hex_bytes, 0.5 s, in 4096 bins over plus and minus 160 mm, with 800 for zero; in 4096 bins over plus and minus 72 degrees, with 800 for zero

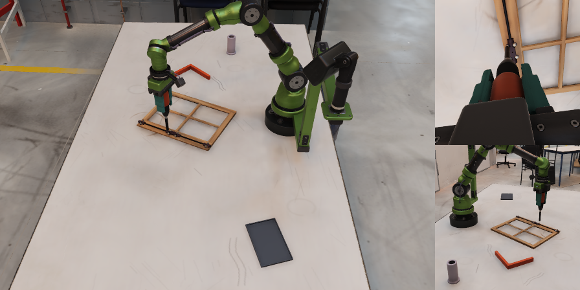R -192 894 1140, 0 100 -1, 45 0 89, 38. Camera 1043, 0 69 72, 100 1 0

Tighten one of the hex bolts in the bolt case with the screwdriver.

8487C7819800800800FFF
